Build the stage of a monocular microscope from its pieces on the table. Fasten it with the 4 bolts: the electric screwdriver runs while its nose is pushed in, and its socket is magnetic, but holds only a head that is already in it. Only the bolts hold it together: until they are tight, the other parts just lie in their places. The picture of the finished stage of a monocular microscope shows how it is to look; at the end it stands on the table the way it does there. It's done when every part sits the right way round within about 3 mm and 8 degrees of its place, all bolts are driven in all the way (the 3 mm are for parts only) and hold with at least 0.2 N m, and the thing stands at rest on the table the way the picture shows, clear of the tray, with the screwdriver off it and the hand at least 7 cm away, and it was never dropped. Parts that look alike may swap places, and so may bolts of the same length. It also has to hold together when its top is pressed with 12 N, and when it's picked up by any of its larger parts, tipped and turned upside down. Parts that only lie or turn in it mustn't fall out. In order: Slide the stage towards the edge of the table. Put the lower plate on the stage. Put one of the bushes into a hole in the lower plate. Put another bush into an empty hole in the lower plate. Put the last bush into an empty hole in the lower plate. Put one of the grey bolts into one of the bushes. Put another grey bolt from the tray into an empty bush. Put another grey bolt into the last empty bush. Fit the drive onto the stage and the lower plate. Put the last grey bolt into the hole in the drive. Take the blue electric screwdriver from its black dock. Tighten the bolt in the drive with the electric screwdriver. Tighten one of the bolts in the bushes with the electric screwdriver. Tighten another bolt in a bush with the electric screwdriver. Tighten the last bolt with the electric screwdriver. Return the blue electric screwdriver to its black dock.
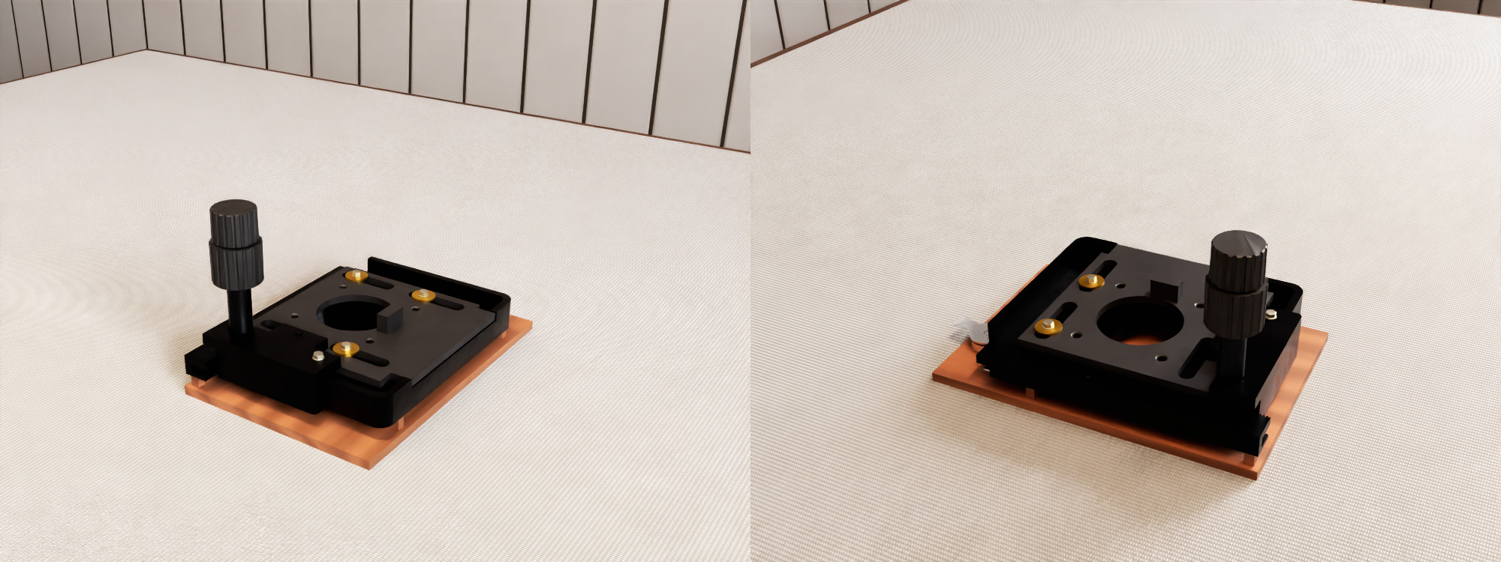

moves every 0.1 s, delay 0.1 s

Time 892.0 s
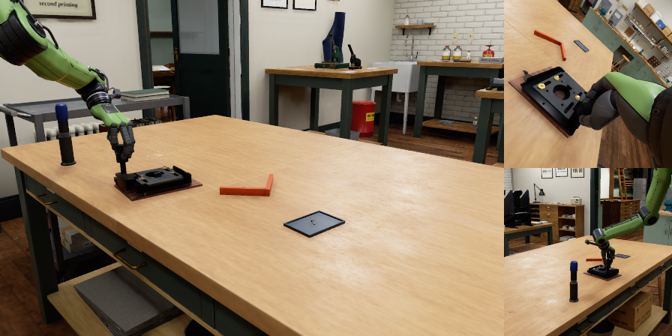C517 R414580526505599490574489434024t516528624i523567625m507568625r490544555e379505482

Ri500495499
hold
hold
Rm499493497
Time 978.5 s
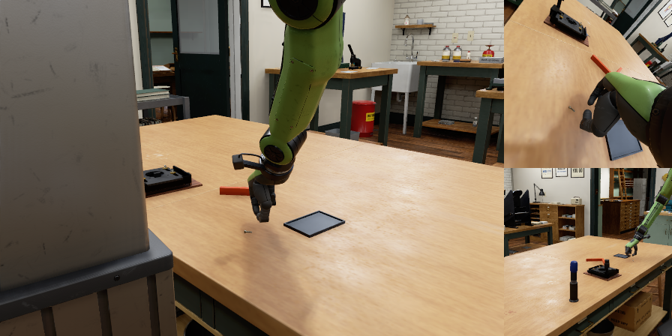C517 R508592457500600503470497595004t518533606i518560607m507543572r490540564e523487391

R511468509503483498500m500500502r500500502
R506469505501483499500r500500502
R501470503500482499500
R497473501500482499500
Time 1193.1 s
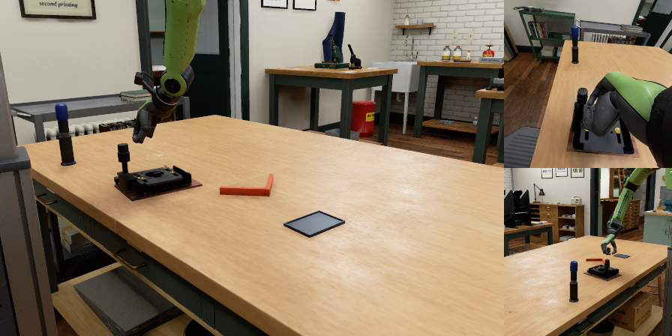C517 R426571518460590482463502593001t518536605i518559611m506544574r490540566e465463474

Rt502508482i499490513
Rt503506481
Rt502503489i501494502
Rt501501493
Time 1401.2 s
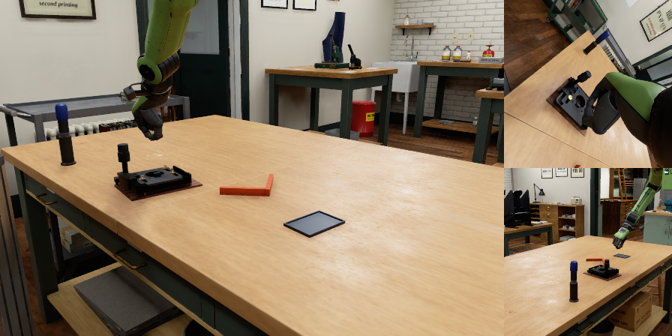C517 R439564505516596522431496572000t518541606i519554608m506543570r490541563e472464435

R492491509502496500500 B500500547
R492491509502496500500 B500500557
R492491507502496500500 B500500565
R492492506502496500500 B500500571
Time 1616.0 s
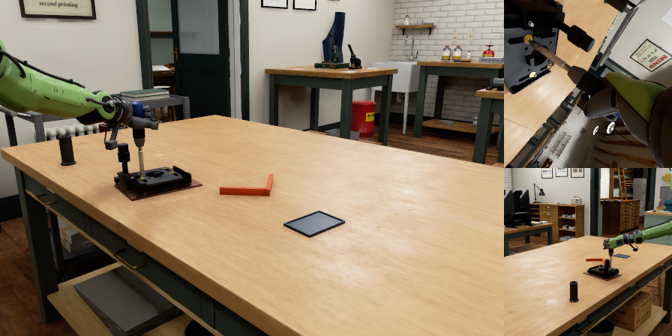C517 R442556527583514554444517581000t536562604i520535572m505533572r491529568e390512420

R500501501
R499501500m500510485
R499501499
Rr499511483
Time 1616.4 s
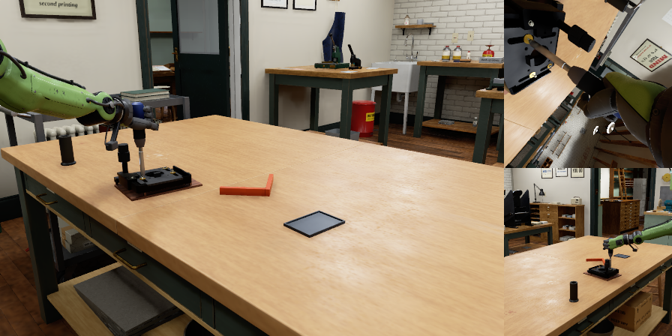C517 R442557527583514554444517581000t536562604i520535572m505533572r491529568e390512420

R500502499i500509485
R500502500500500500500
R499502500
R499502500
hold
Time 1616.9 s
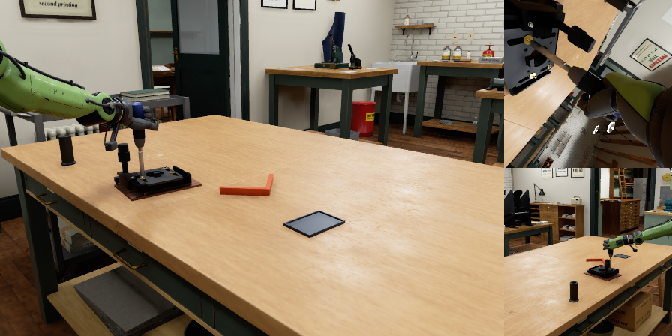C517 R442557527583514554444517581000t536562604i520535572m505533572r491529568e390512421

R499502501r500511483
hold
Rm501509485
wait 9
Rm500509484r499511483
hold
hold
hold
hold
hold
hold
hold
hold
Rm499509485
hold
hold
hold
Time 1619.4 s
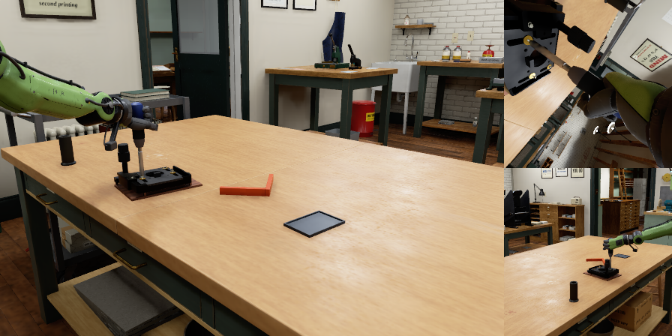C517 R441557527583514554444517581000t536562604i520535572m505533572r491529568e390512421

hold
Rm500509485
hold
hold
hold
hold
hold
Rm501509485
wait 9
Rm500509485
R500503500
R500504501
hold
R500504501
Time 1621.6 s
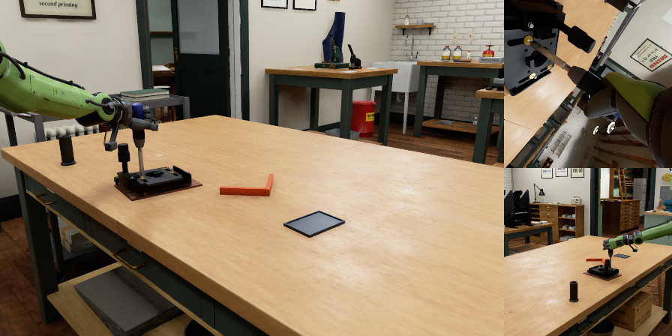C517 R441557527583514554444517581000t536562604i520535572m506533572r491529568e390513421

R501504501
hold
R500504501500500500500
hold
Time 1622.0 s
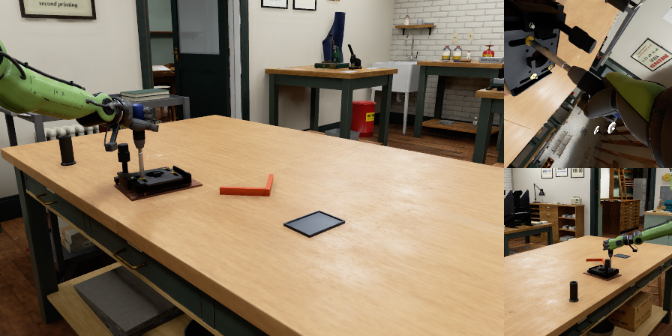C517 R442558527583514554444517581000t536562604i520535572m506533572r491529568e390513421

R500503501
R501503501
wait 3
R500503501i500509484m499509485
R500504501
hold
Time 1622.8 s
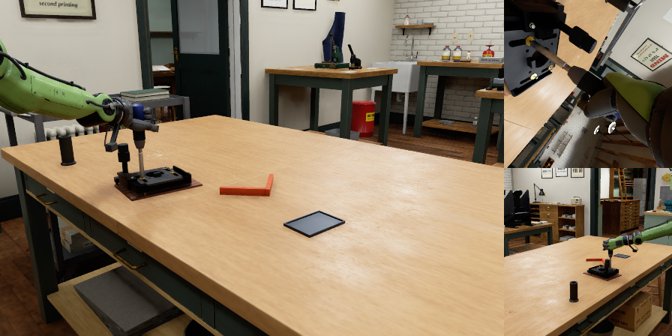C517 R442558527583514554445517581000t536561604i520535572m505533572r491529568e390513421

hold
R501504501
Ri500509485m500509484r499511484
hold
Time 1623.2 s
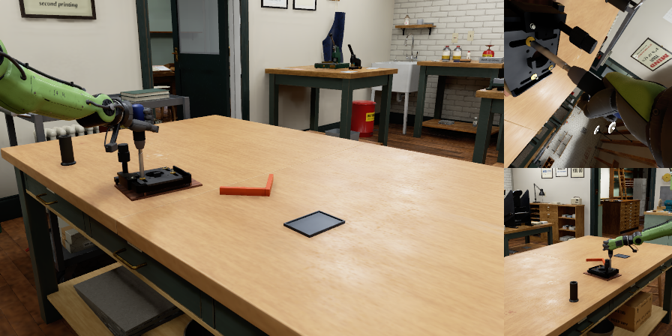C517 R442558527583514554445517582000t536561604i520535571m505533572r491529568e390513422

R500504501
Rm501509484
hold
R501504501
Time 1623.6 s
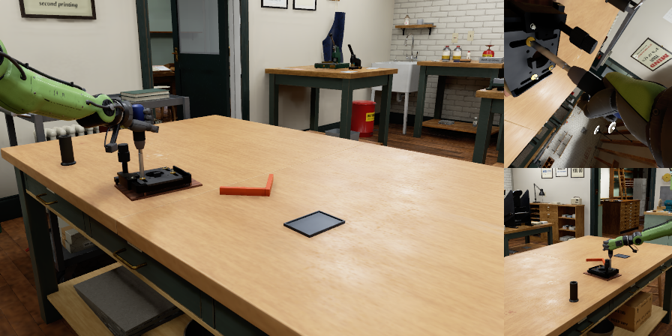C517 R442558527583514554445517582000t536561604i520535572m506533572r491529568e390513422

hold
hold
hold
hold
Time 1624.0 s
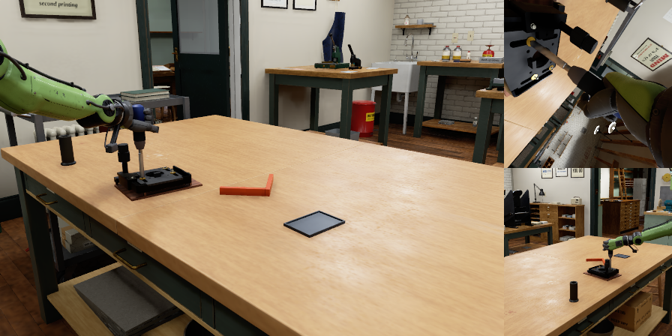C517 R442558527583514554445517582000t536561604i520535572m506533572r491529568e390513422

hold
hold
Rr499511483
hold
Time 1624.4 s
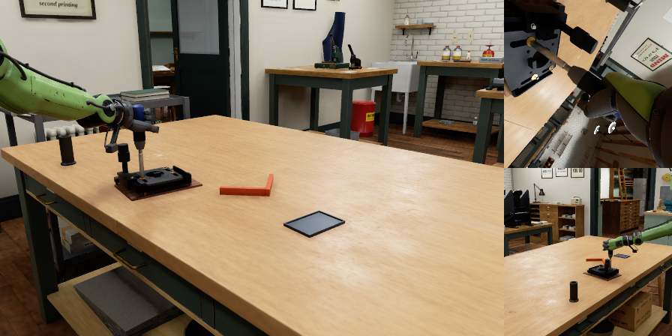C517 R442558527583514554445517582000t536561604i520535572m506533572r491529568e390513422

hold
hold
hold
hold
Rm500509484
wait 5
Ri500510486
hold
hold
Rm500510485
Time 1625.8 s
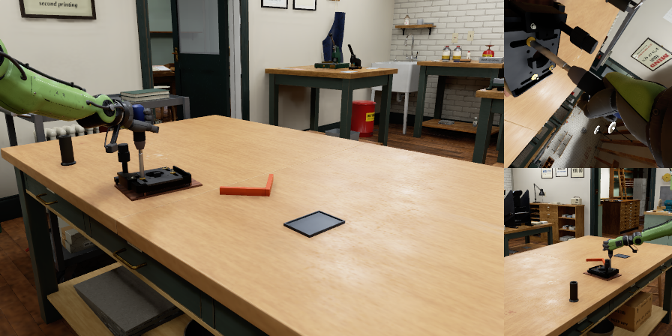C517 R442558527583514553445517582000t536562604i519535572m506533572r491529568e390513422

hold
hold
hold
Rr500511483
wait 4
Rr499511483
R500504501
hold
R501506501
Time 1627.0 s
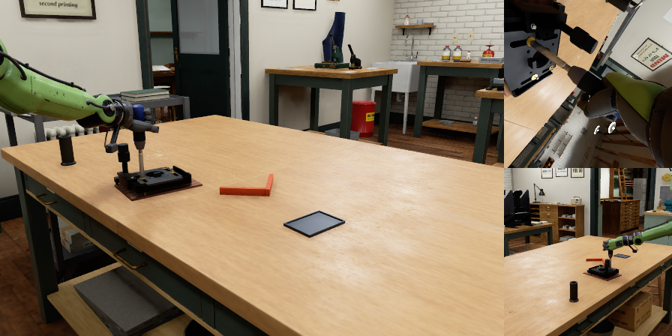C517 R442558527583514554445517582000t535562604i519535572m505533572r491529568e390513422

R502507501
R502508502
R502507502500500499500
R502507502
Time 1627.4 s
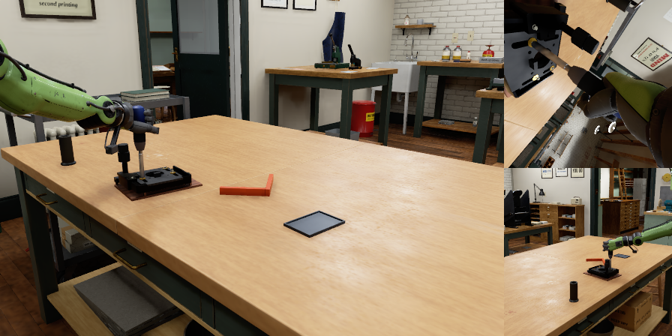C517 R442559527583515553445517582000t535562604i519535572m505533572r491529568e390513422

R502508502i501509485
hold
hold
hold
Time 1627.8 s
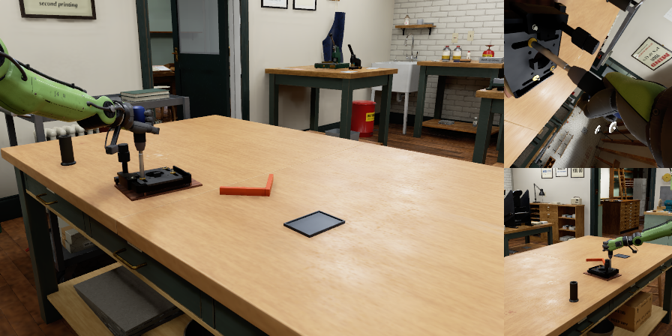C517 R442559527583515553445517582000t535561604i520535572m505533572r491529568e390513423

hold
hold
hold
Ri500509485
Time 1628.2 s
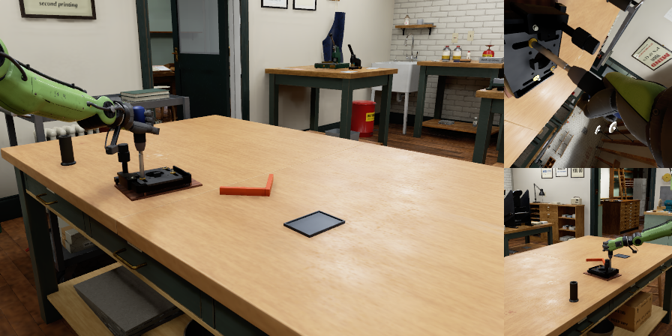C517 R442560527583515553445517582000t536561604i520535572m505533572r491529568e390513423

hold
hold
hold
hold
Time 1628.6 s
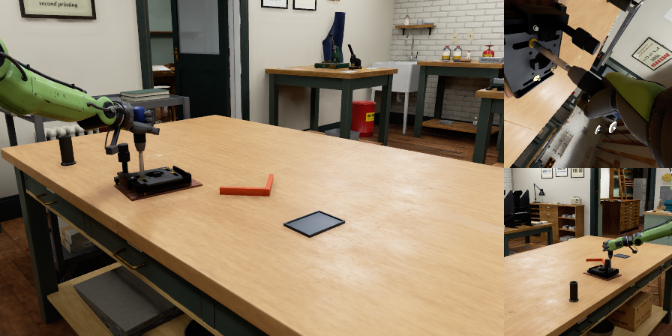C517 R442560527583515553445517582000t535562604i520535572m505533572r491529568e390513423

hold
hold
hold
hold
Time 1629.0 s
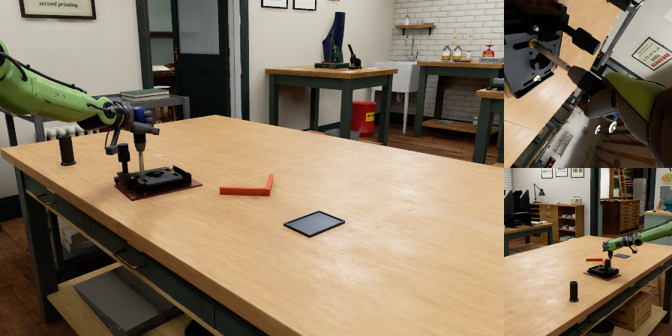C517 R442560527583515553445517582000t535562604i520535572m505533572r491529568e390513423

hold
hold
Rm500509484
hold
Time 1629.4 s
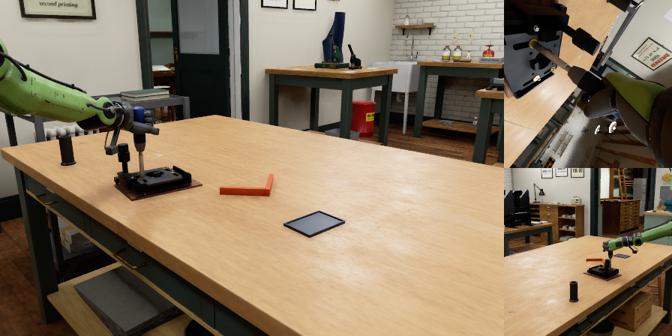C517 R442560527583515553445517582000t535562604i520535572m505533572r491529568e390513423

hold
hold
hold
hold
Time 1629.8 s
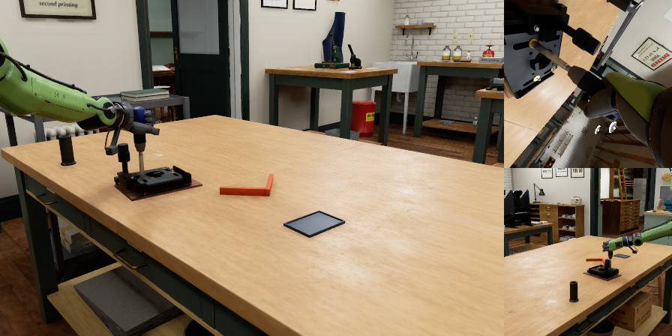C517 R442560527583515553445517582000t535562604i520535572m505533572r491529568e390513423

Rr499511482
hold
hold
hold
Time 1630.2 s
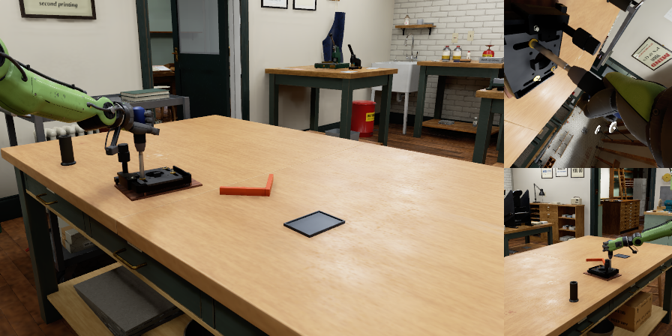C517 R442560527583515553445517582000t535562604i520535572m505533572r491529568e390513423

hold
hold
hold
hold
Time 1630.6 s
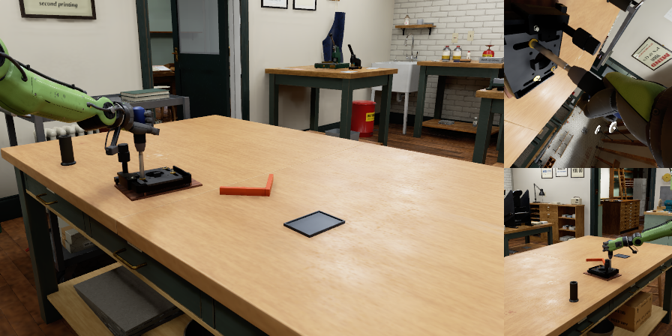C517 R442560527583515553445517582000t535562604i520535572m505533572r491529568e390513423

hold
hold
hold
hold
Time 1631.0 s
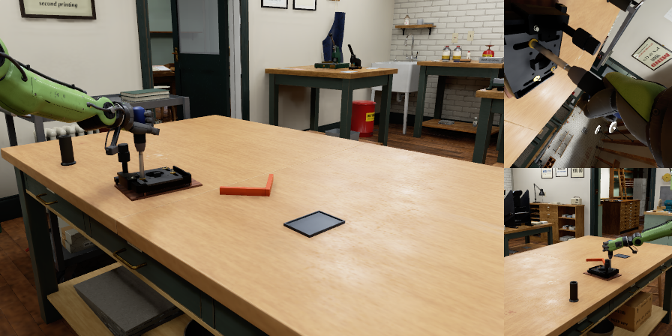C517 R442560527583515553445517582000t535562604i520535572m505533572r491529568e390513423

hold
hold
hold
hold
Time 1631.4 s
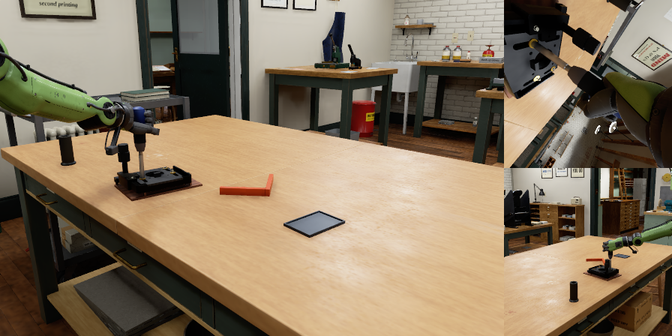C517 R442560527583515553445517582000t535562604i520535572m505533572r491529568e390513423

hold
hold
Rr500511482
hold
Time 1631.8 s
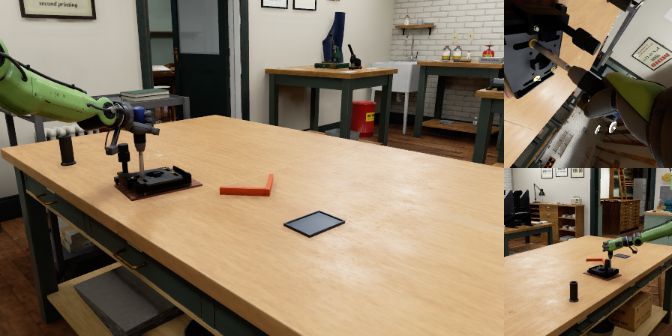C517 R442560527583515553445517582000t535562604i520535572m505533572r491529568e390513423

Rm501509484
hold
hold
hold
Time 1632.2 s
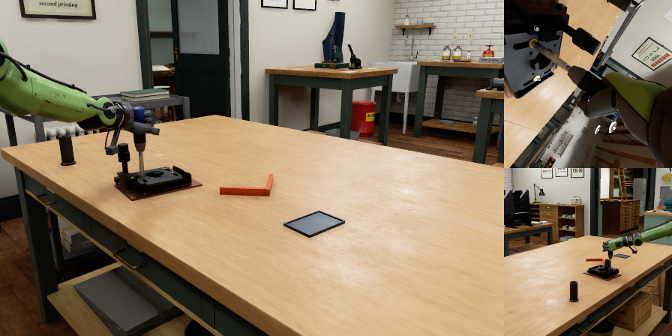C517 R442560527583515553445517582000t535562604i520535572m506533572r491529568e390513423

hold
hold
Rr499511483
hold
Rm500510485
hold
hold
hold
hold
hold
hold
hold
hold
hold
hold
hold
hold
hold
hold
Rm500510485
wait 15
R501504501
R500502501
R499500501
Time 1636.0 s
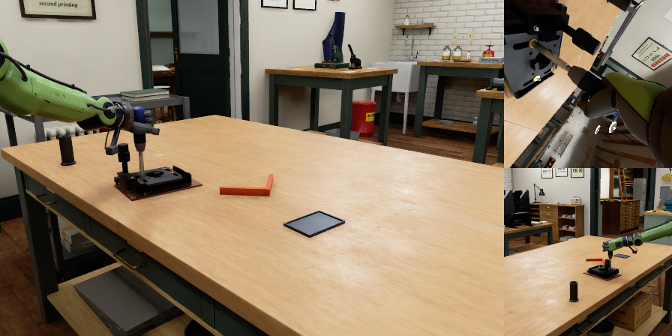C517 R442560527583515553445517582000t535562604i520535572m505533572r491529568e390513422

R499499501i501509485
R499499500
R499498500
R499496500
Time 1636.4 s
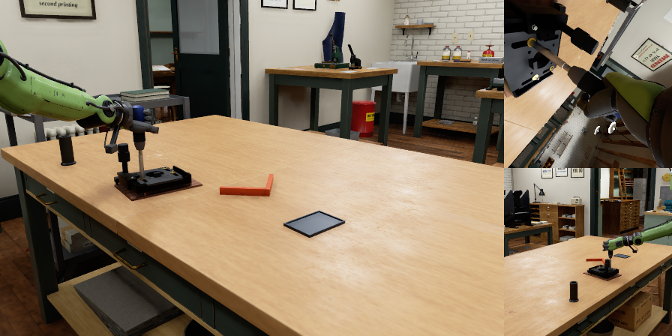C517 R442559527583514554445517581000t536562604i520535572m506533572r491529568e390513422

R499493500501499500500
R498492500
hold
Rm499510485
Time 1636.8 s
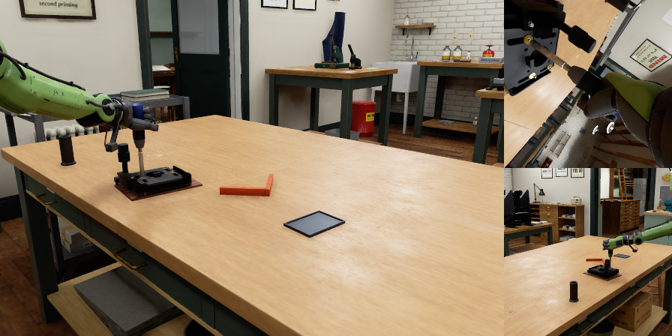C517 R441557527583513554444517581000t536561604i520535572m506533572r491529568e390513421

R500499500
hold
hold
hold
